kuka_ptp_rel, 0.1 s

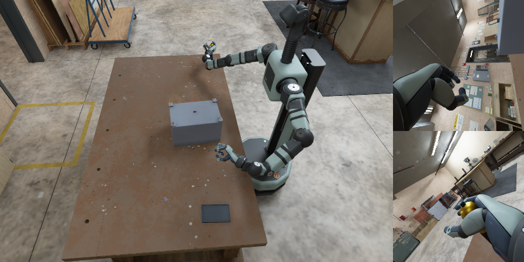R joints 64 24 -43 25 61 -42 153, 406 -734 184, 25 -96 7, -97 -26 1, 42, tips 13 12 105, 18 69 106, 4 63 105, -10 62 102. L joints 87 87 60 72 -52 -43 -110, 523 500 282, 93 -15 -34, -13 73 -68, 6, tips 14 -26 91, 15 -53 92, 5 -37 62, -9 -34 55. Torso joints 715. Base. Camera 668 1209 1251, -5 -66 -75, -100 8 0

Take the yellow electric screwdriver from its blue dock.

R: GRIP(34.8)
R: SET_index({index_x -0.1, index_y -1.7, index_z 0.0})
R: SET_middle({middle_x 0.0, middle_y -1.5, middle_z 0.0})
R: SET_ring({ring_x 0.0, ring_y -1.0, ring_z 0.0})
L: GRIP(5.9)
